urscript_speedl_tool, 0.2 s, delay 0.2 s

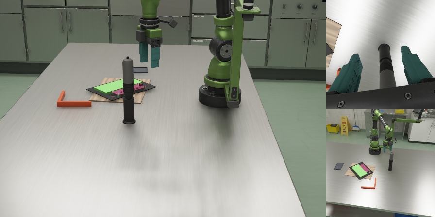R -43 498 1645, -1 100 -2, 53 -1 -85, 66. Camera 712, 0 38 92, 100 -1 0

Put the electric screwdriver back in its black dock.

speedl(in_tool([0.017, 0.002, -0.010, 0.00, 0.00, 0.00]), a=5)
rq_move(75)
